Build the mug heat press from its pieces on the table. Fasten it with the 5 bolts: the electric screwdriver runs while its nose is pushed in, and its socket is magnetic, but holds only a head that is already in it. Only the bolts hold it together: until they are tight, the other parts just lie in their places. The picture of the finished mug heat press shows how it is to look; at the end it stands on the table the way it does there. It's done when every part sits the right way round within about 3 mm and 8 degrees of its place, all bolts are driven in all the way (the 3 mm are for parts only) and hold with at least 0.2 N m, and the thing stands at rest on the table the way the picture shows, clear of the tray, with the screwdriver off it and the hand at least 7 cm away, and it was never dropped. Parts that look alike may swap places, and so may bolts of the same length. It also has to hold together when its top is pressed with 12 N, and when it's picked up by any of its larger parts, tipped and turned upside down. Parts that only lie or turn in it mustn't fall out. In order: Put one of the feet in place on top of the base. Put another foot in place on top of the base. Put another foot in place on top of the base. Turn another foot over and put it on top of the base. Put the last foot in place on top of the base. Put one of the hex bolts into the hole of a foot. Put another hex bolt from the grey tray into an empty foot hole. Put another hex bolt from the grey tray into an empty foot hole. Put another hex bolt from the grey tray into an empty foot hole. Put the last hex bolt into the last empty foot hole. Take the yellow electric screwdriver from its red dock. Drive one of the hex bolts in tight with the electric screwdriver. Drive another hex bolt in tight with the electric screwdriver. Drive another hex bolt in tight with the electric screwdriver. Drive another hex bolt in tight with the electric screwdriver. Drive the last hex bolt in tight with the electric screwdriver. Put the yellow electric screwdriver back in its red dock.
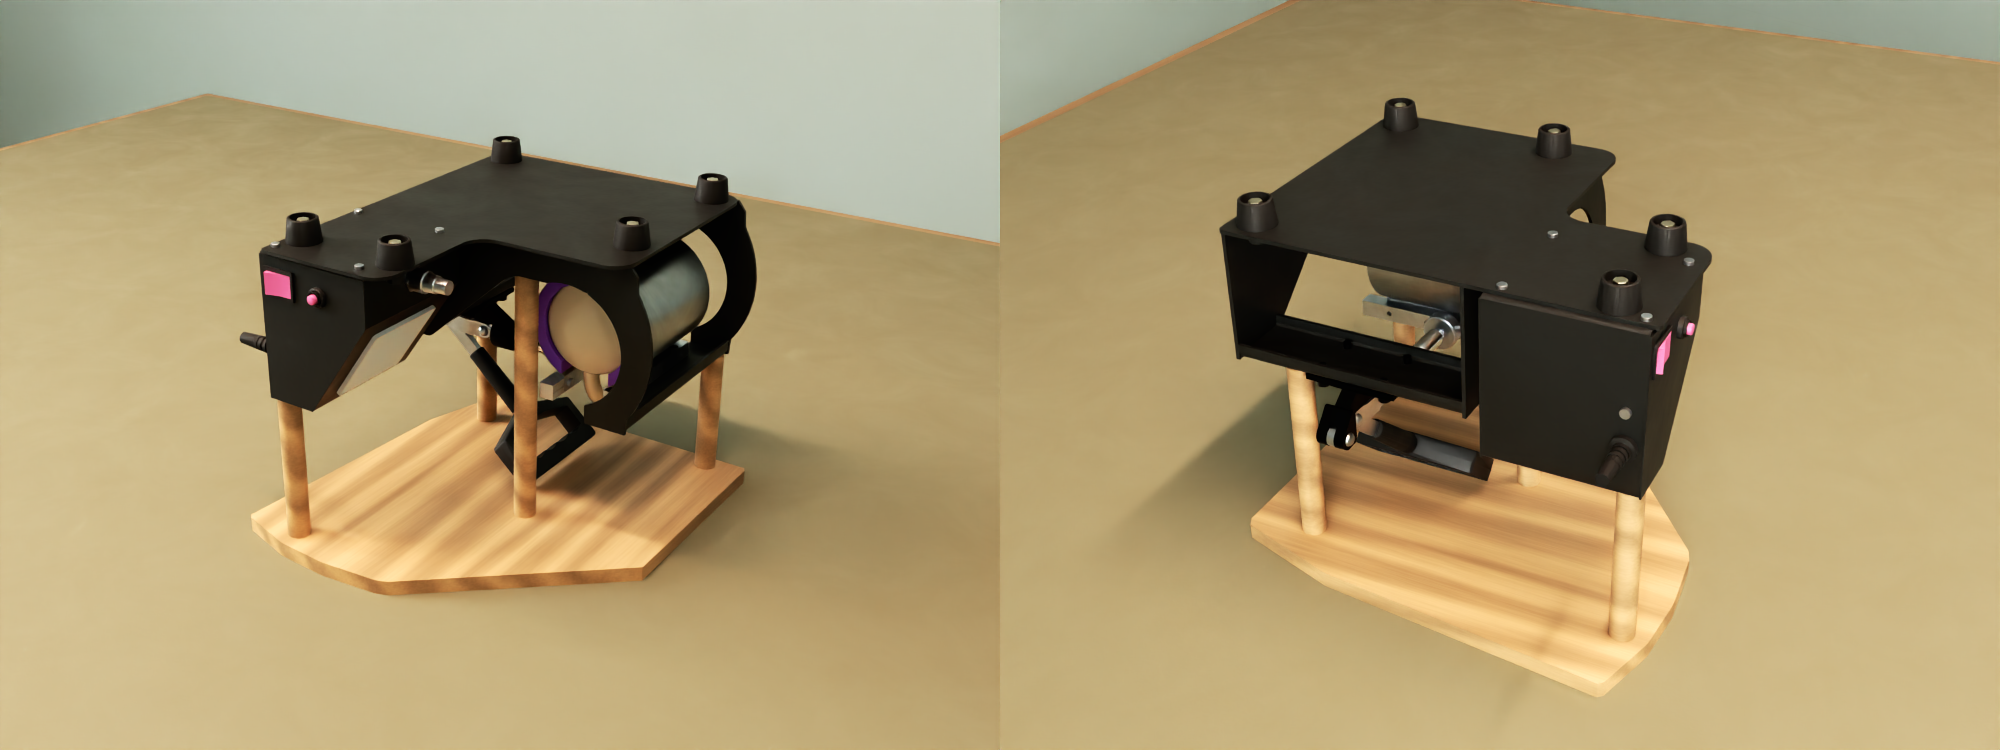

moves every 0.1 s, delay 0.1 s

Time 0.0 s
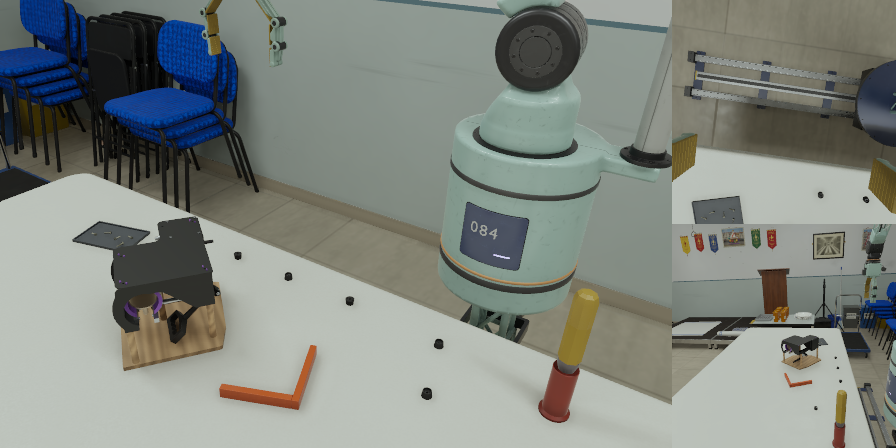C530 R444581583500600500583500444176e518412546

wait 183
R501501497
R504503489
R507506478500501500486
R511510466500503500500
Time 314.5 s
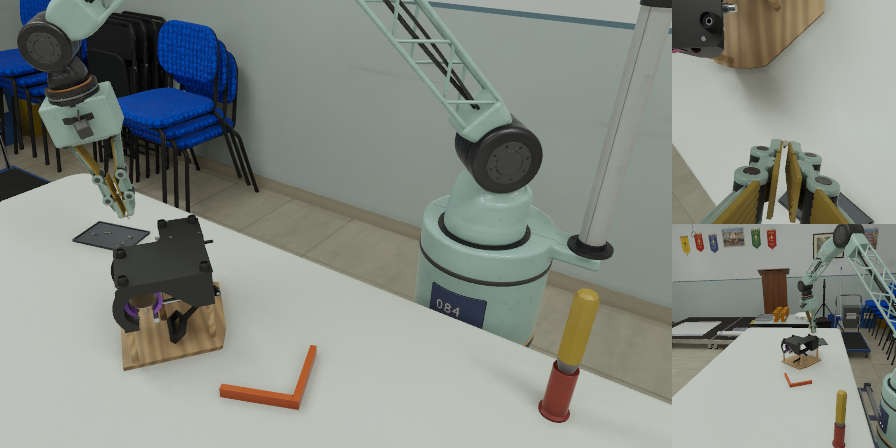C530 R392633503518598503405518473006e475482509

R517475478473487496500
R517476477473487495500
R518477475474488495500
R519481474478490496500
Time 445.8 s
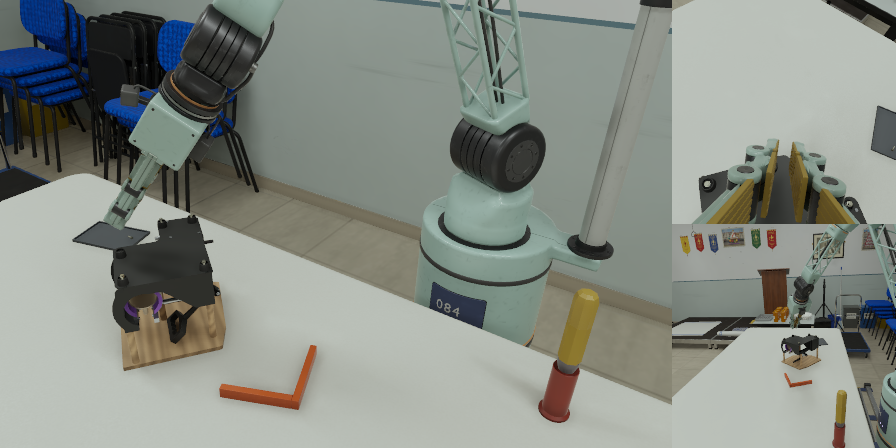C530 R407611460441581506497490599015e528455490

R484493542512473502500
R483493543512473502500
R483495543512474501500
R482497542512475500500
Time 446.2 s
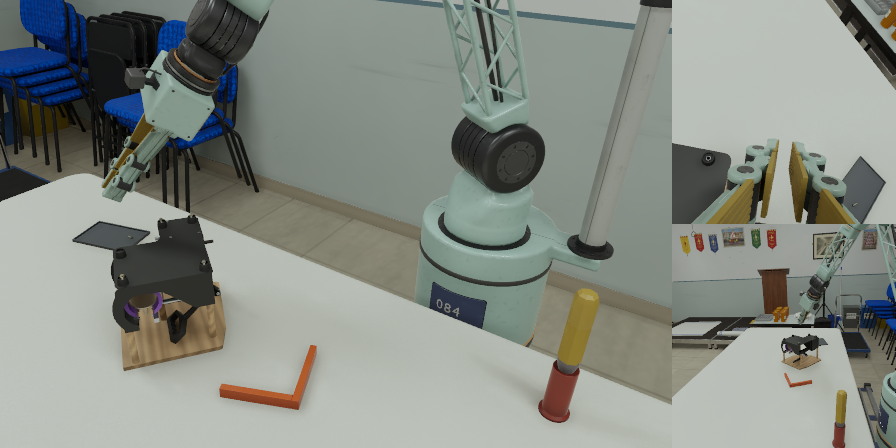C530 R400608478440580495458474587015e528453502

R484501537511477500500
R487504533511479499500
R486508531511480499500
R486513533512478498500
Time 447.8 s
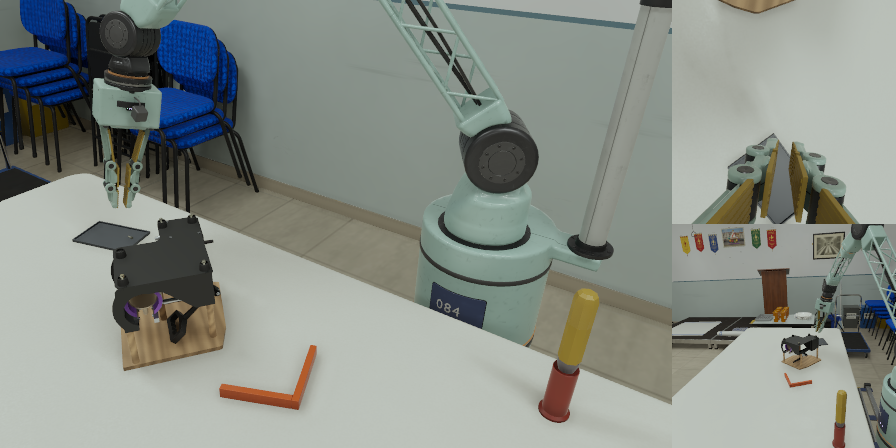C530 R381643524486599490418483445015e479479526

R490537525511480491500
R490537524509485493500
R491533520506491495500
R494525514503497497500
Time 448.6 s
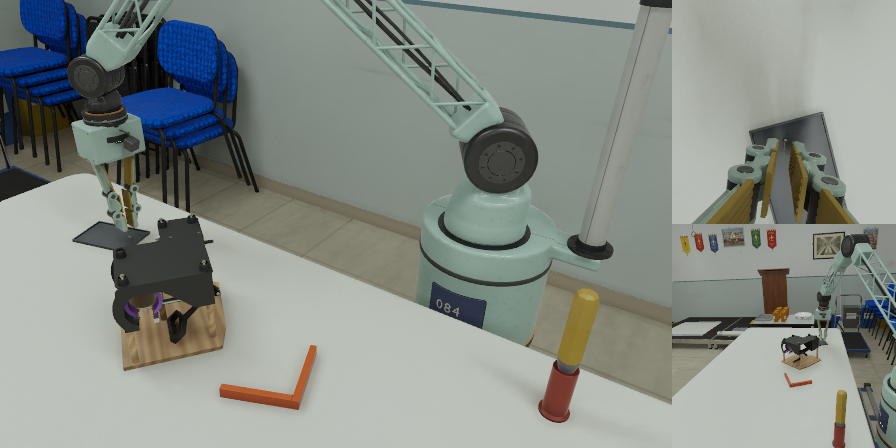C530 R377662536501600500433500425015e461496528

R500500500
hold
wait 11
R500502500
R500508500
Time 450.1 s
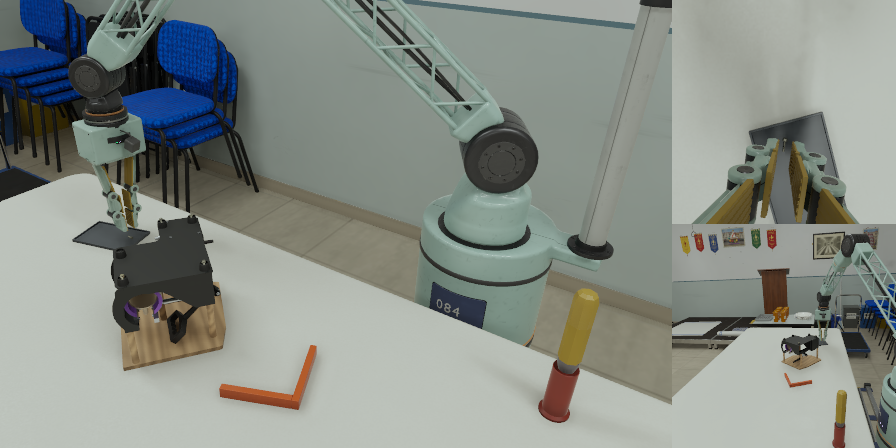C530 R377662536500600500433500426015e461496528

R500513500
R500515500
R500512500
R500509500
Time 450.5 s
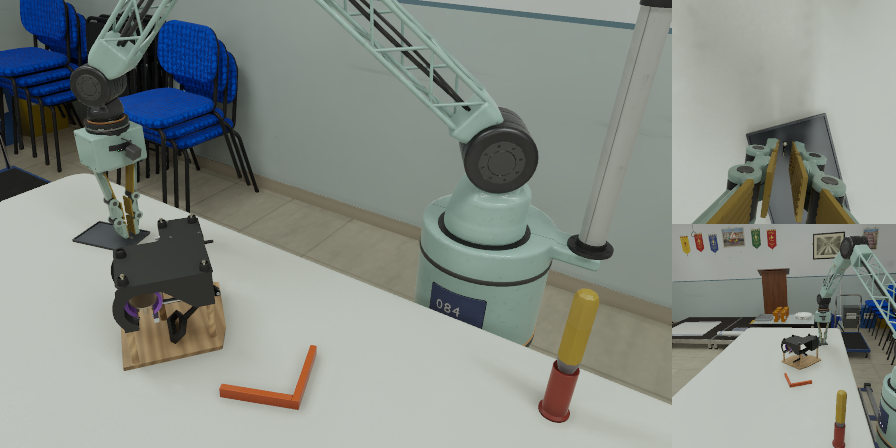C530 R377668536500600500433500426015e459498529

R500505500
hold
R500501500
hold
R500501500500500500493
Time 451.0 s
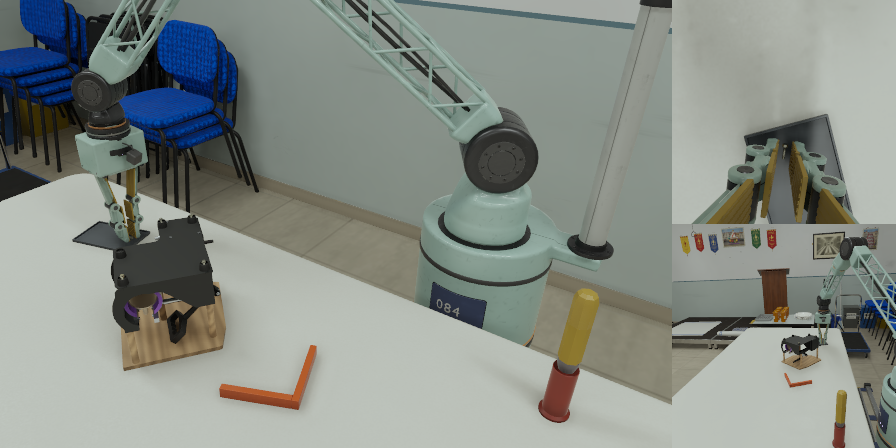C530 R377669536500600500433500426015e458499529

R500501500500500500493
R500501500500500500493
hold
hold
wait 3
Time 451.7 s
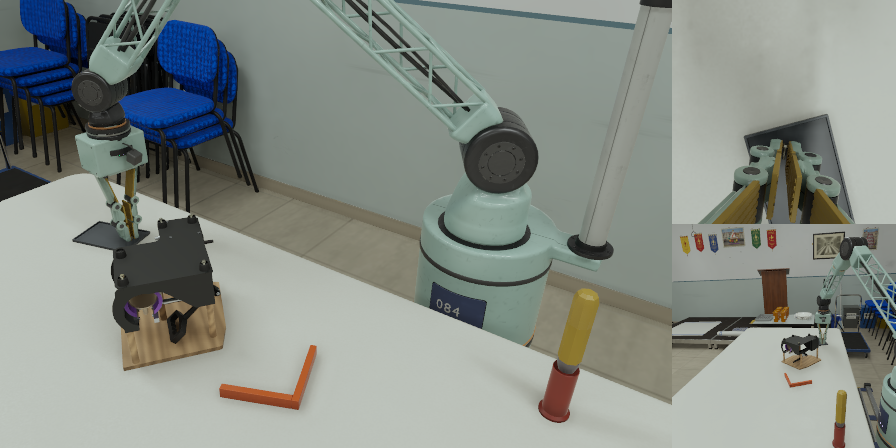C530 R377669536500600500433500426006e458499529

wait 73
R497497501500502500500
R494492501500505500500
R492491501500512500500
R492494500500519500500
R492499500500524500500
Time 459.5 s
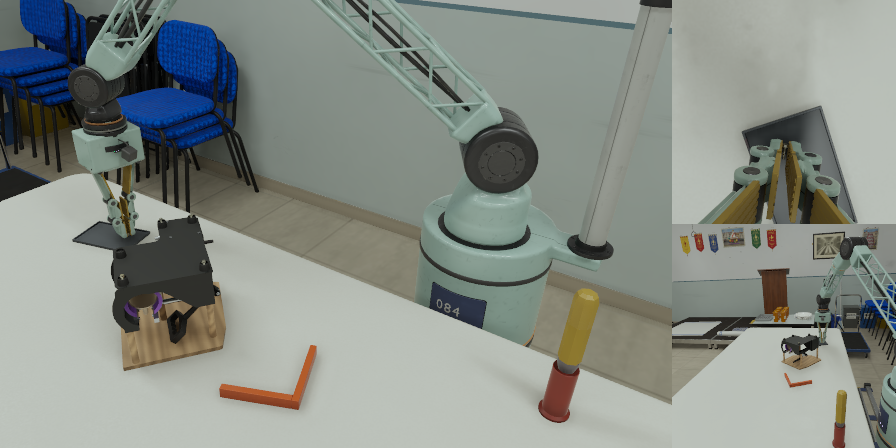C530 R374666537500600500424500435006e458499529

R491500501500527500500
R490500501500528500500
R491499501500527500500
R491499501500526500500
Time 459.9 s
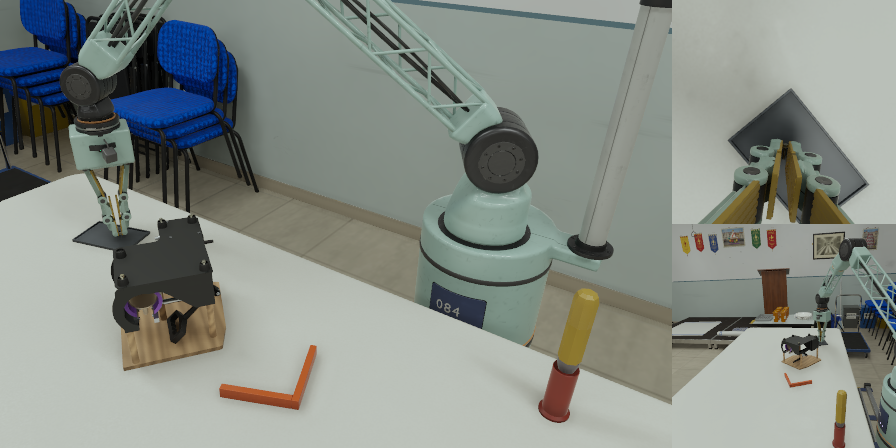C530 R370666537501600500405501470006e456501529

R492501501500524501500
R493503501500520501500
R493503500500514500500
R495504500500508500500
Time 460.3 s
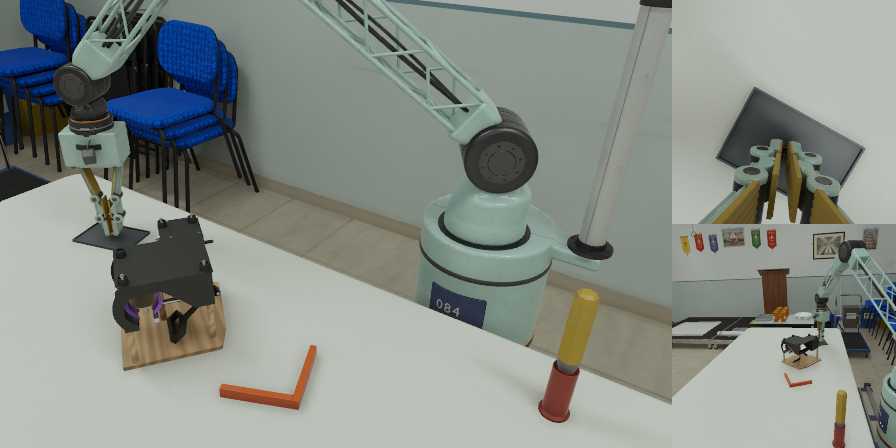C530 R367666537501600500400501502006e454503529

R498505500
R500504500
R500504500
R500503500
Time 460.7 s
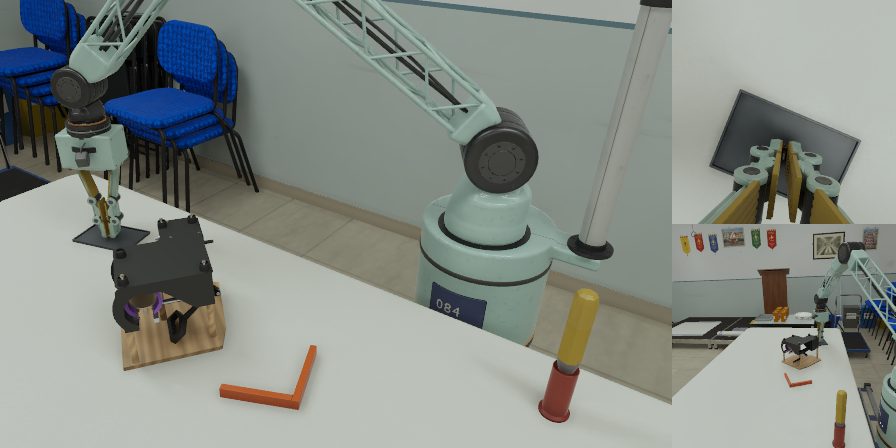C530 R366668537501600500400501507006e453505529

R500502500
hold
R500501500500501500508
hold
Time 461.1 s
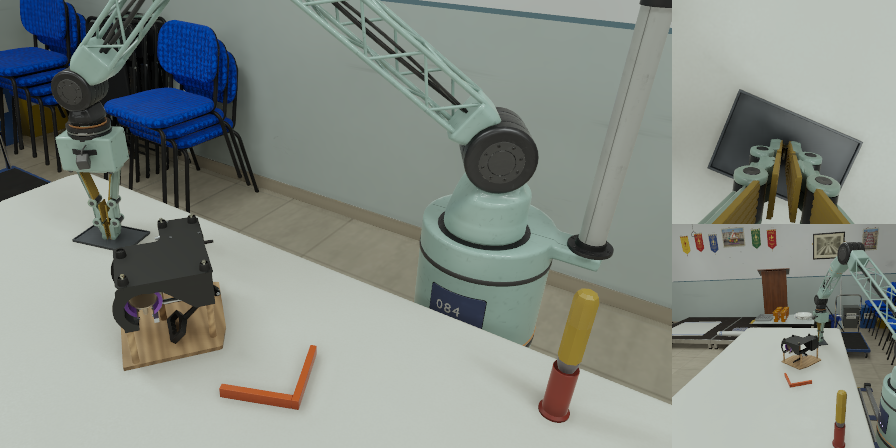C530 R366669537501600500400501507006e453505529

hold
hold
hold
hold
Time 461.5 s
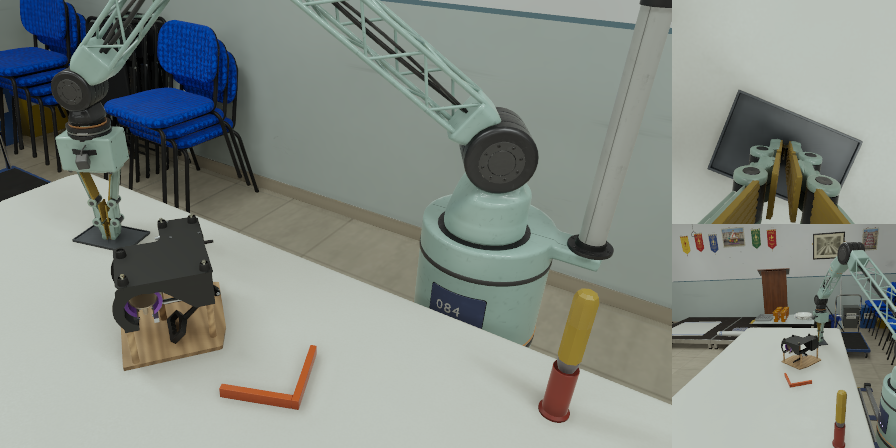C530 R366669537501600500400501507015e453505529

hold
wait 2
R500497500
R500493500
R500488500
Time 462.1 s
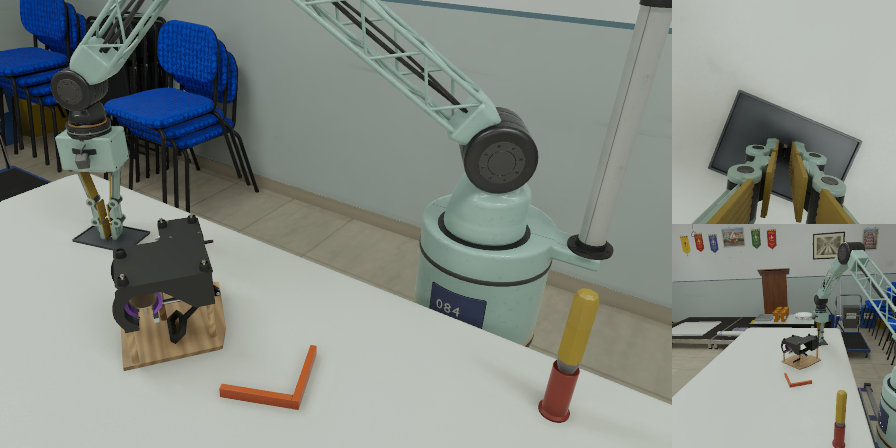C530 R366668537501600500400501507015e454504529

R500485500
R500485500
R500487500
R500493500
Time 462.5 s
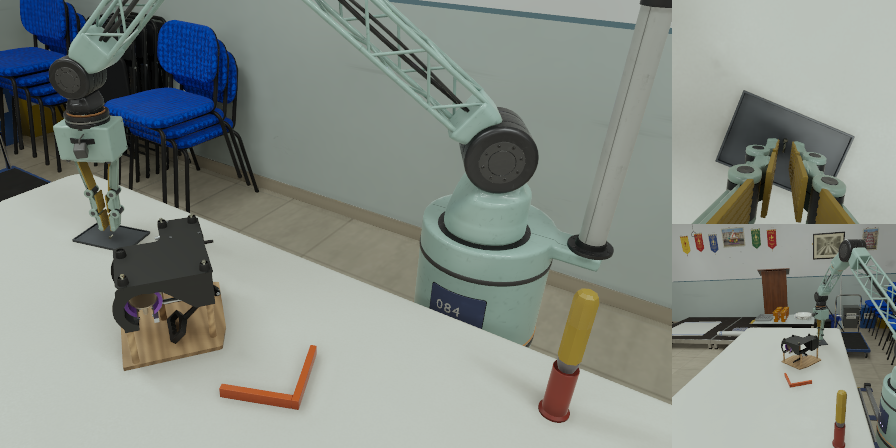C530 R366662537500600500400500507015e456501529

R500497500
hold
hold
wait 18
R500500499501500500500
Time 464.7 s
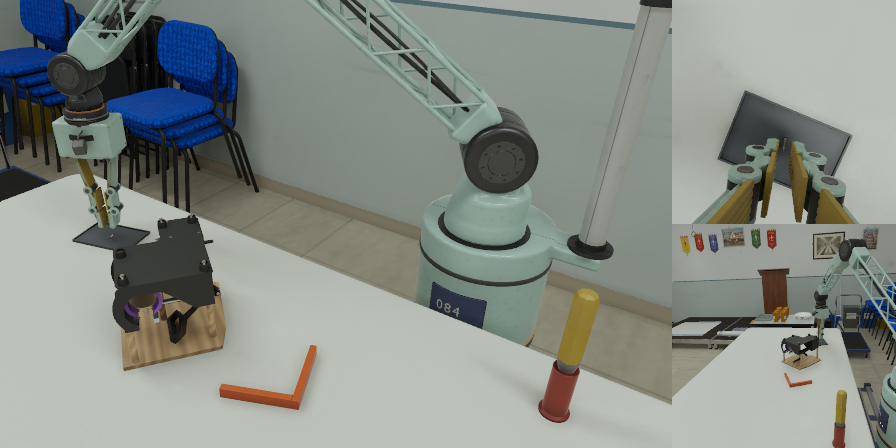C530 R366661537501600500400501507015e457501529

R500501496504500500500
R500502493509500499500
R500502494517499498500
R499501496523499498500
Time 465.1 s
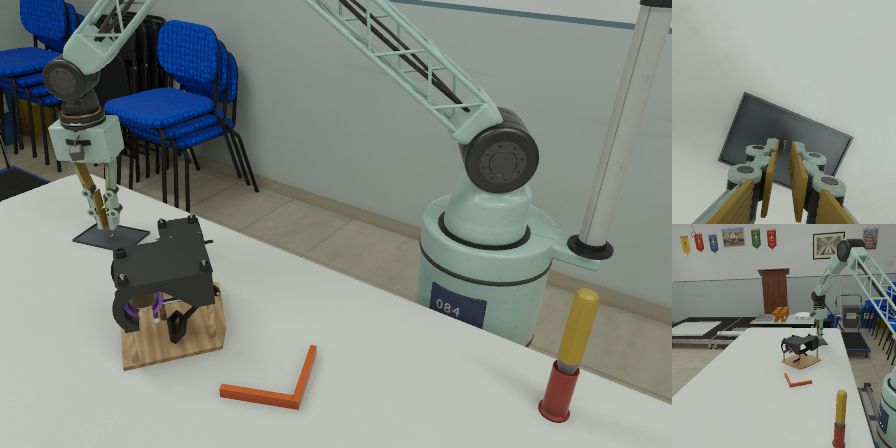C530 R366662536502599512400501507015e456501522

R499501497528500498500
R499501497530500498500
R498500496531500498500
R499499497530500498500
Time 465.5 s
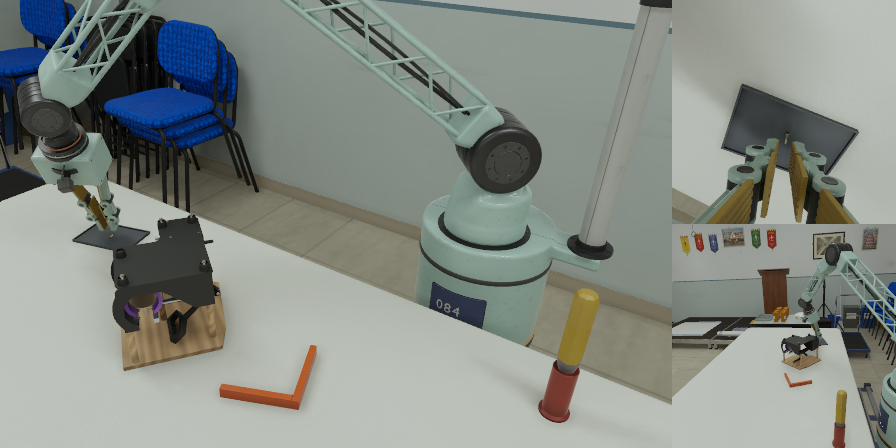C530 R366662535504588548400501508015e450508503

R499500497528499498500
R499500497524499499500
R499500497519500499500
R500500498513500499500
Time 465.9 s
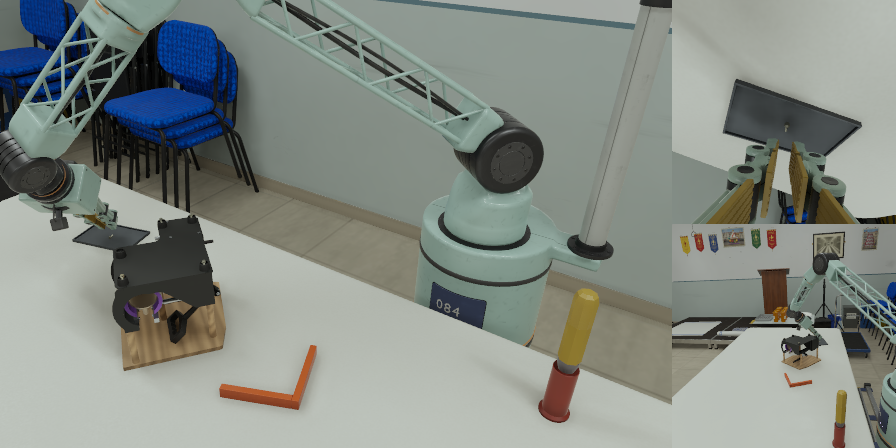C530 R365661534506569572400500507015e444520489

hold
R500500499503500500500
hold
hold
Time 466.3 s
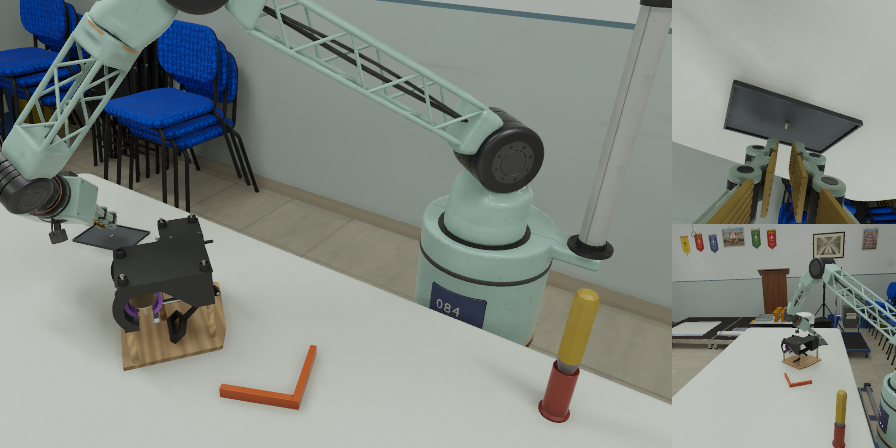C530 R365662533506564576400500508015e443523487

hold
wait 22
R500501500
R501507499
R501512499
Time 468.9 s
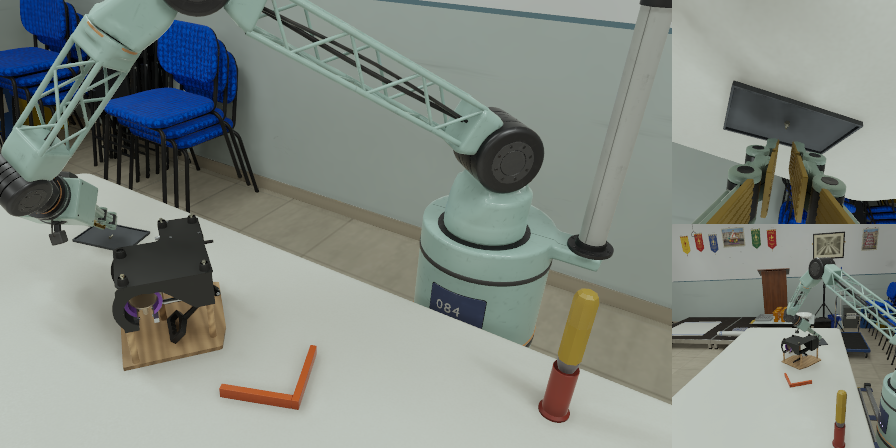C530 R365663533506564576400500507015e443524486

R500514500
R500512500
R500508500
R500505500
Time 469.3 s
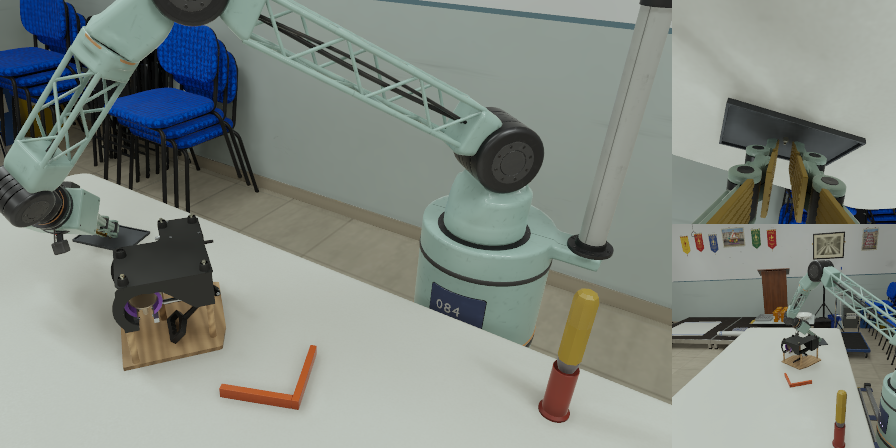C530 R365668533506564577400500508015e441527486

hold
R500502500
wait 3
R500502500500500500500
hold
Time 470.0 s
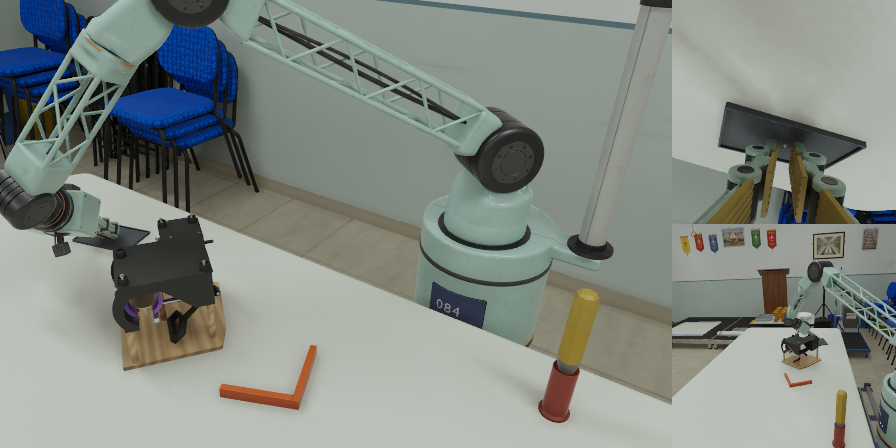C530 R365668533506564577400500508014e440528486

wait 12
R500502500500500500486
hold
hold
hold
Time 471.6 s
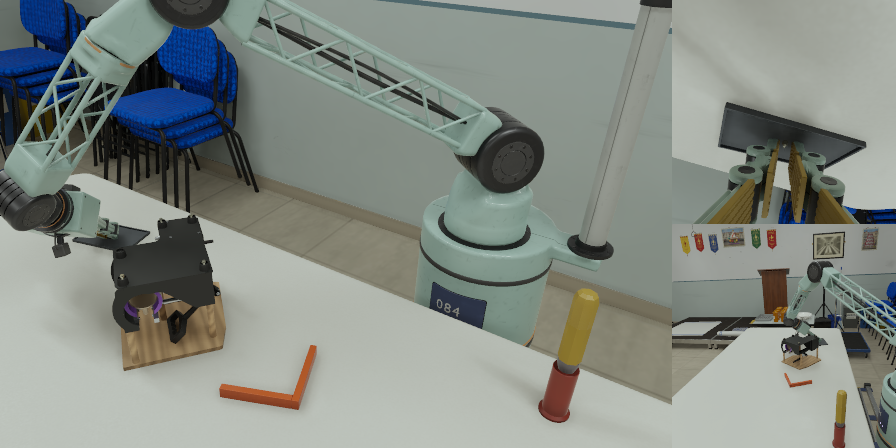C530 R365668533506563577400500508006e440528485

hold
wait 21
R501501500
R499494498
R497485494499500500500
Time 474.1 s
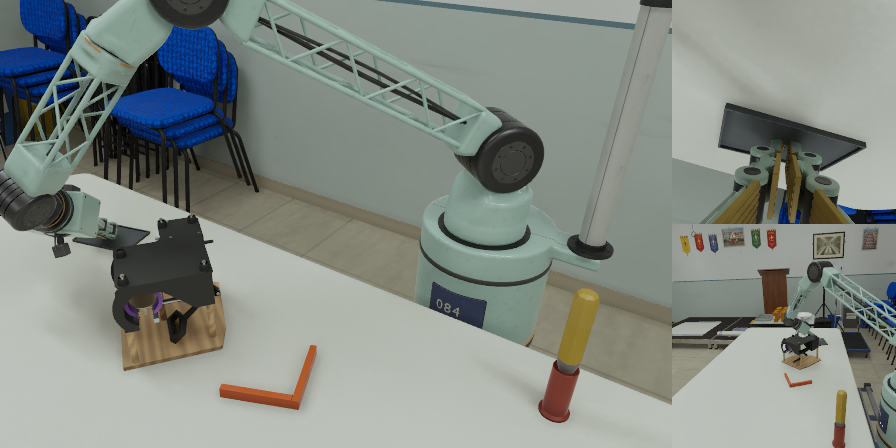C530 R365667533506563577400500507006e441527485

R492476482496499500500
R487472469492498499500
R483470460486497498500
R483472457480497498500
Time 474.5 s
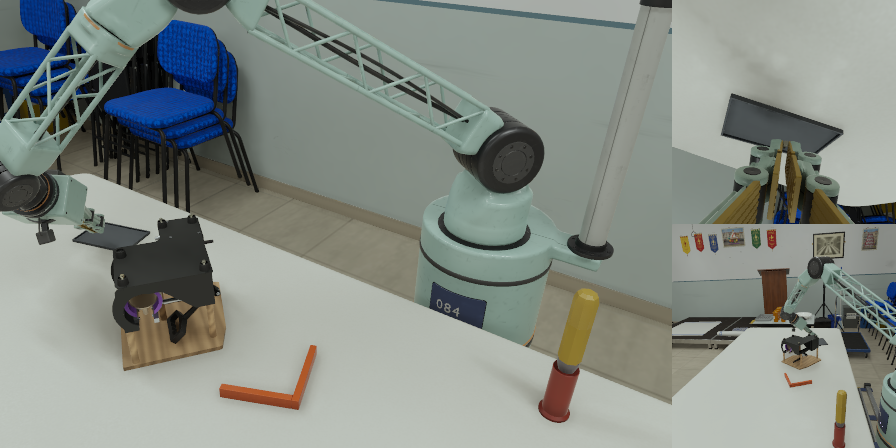C530 R361656521505571570400502504006e446520484

R487471456475496498500
R493470455473495498500
R500468454472495498500
R505468454471495498500
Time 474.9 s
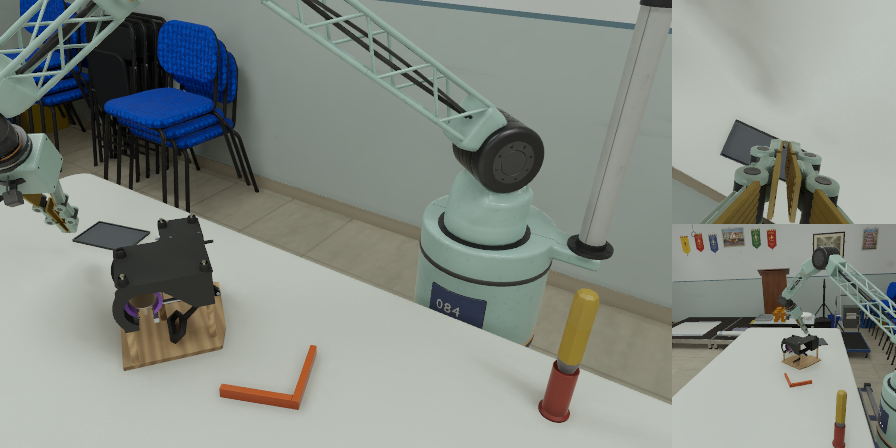C530 R358644502504590543400506496006e454506488

R510468455470495497500
R514468457470496496500
R517468457470496496500
R520468458470495496500
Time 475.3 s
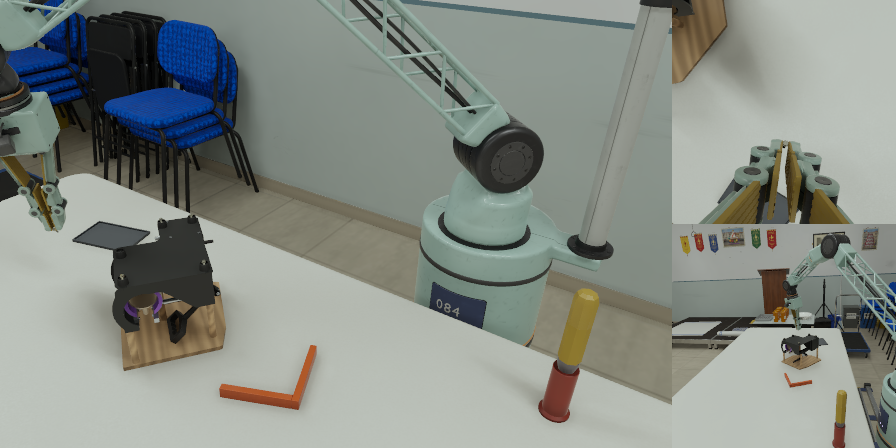C530 R364631483505600507401506487006e464494496

R524470460470495496500
R529473462471495496500
R537479468472495496500
R544484474473496496500
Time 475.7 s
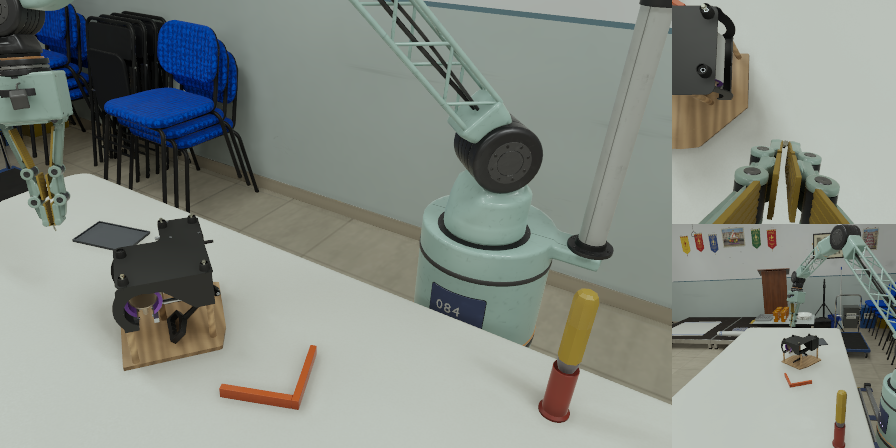C530 R376620467510595471403503477006e473484504

R545492483478497496500
R543499489485497496500
R533506494492498496500
R522511497496498497500
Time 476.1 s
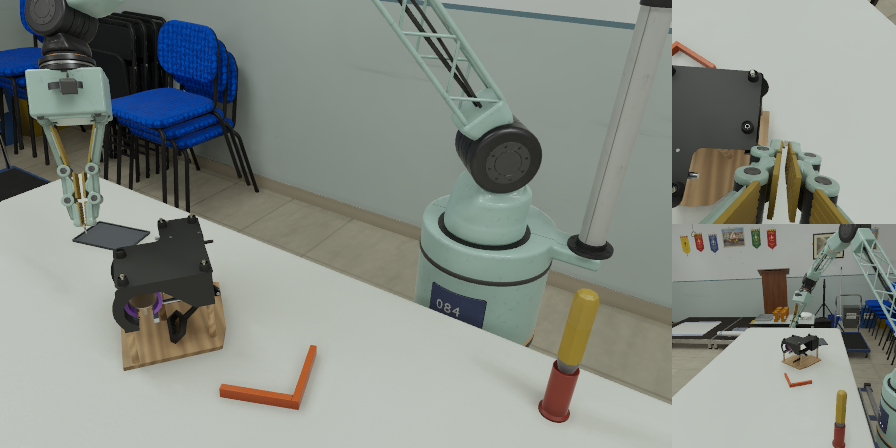C530 R394618461513586451404499474006e480478510

R510509499
R504505500
hold
R500500500
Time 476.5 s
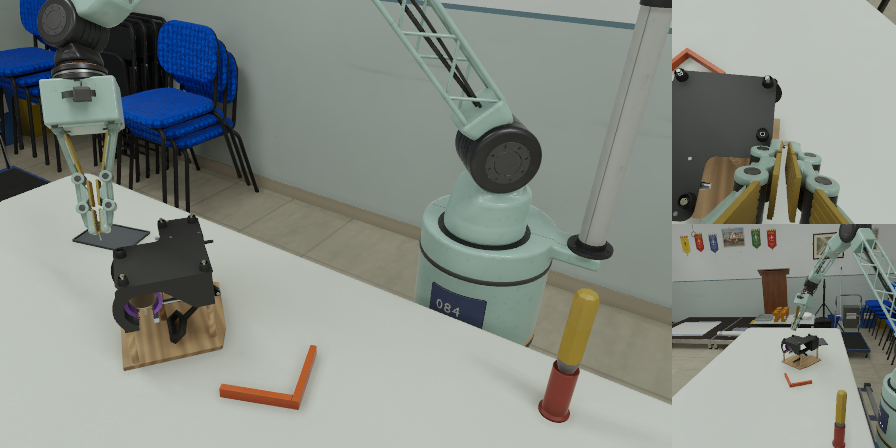C530 R396621461515585450404501472006e479479510

hold
hold
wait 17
R503500499
R511501497499500501500
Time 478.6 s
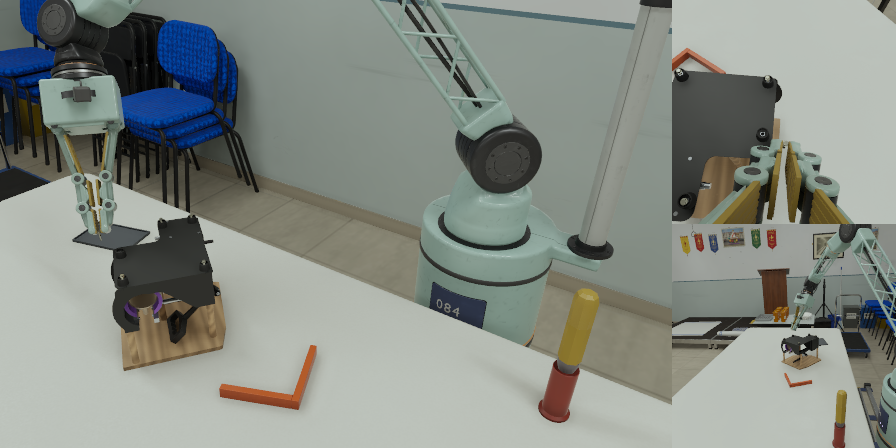C530 R397621461515585450404501472006e479479510

R518502494499500502500
R520504494
R516507496500500501500
R508507498
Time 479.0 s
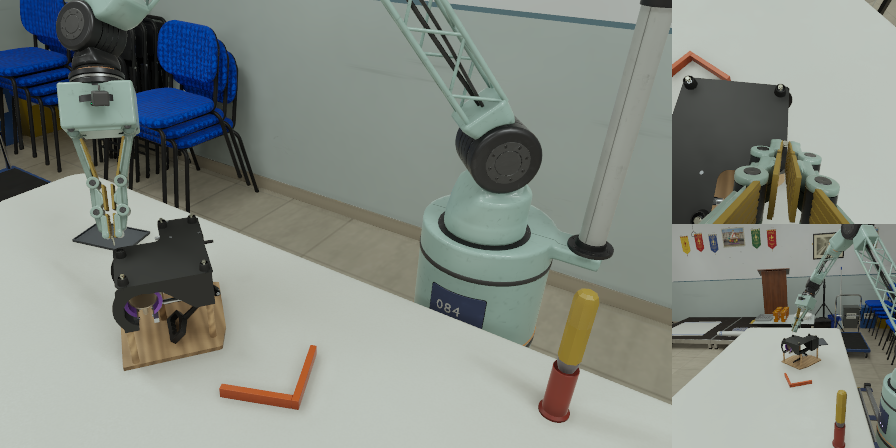C530 R404623459513585449404498473006e484475509

R503505499
hold
R500502500
hold
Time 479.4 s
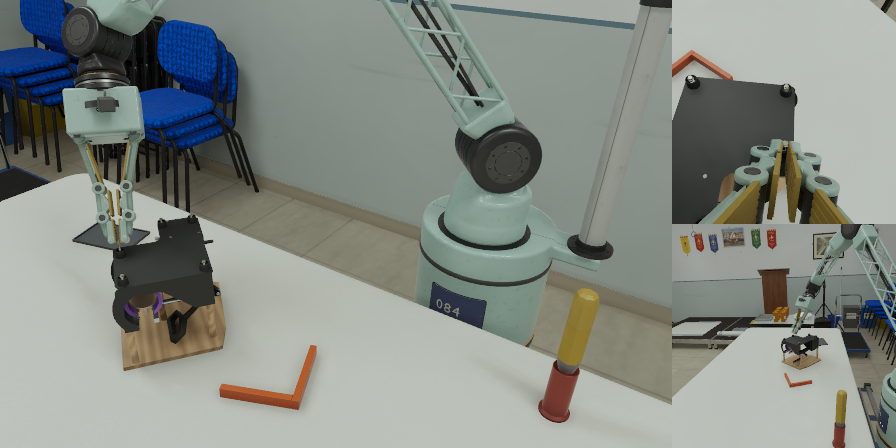C530 R405624459513585449404499472006e483476509

R500502500
hold
hold
hold
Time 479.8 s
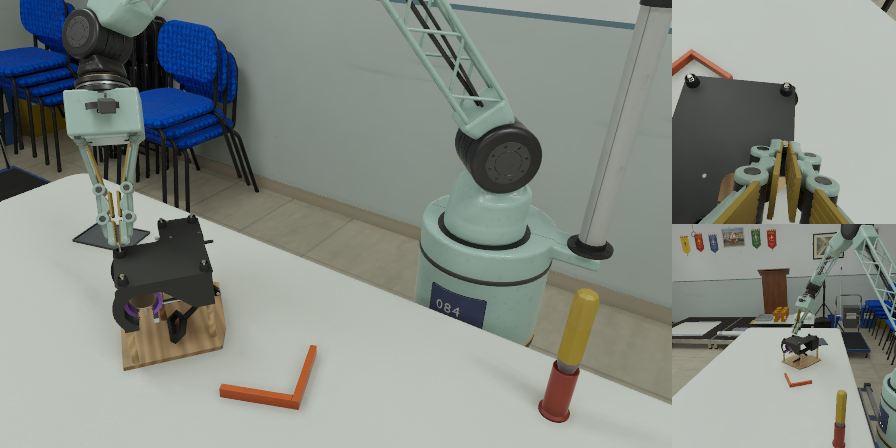C530 R405625459513585449404498472006e483476509

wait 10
R500500500501500501500
R500500500502500501500
R500500500501500501500
R500501500
